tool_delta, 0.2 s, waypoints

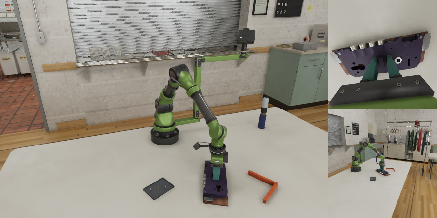R 216 686 825, 4 100 2, 19 -2 98, 29. Camera 725, -1 40 91, 100 2 0

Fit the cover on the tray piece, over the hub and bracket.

R501498500500500500501
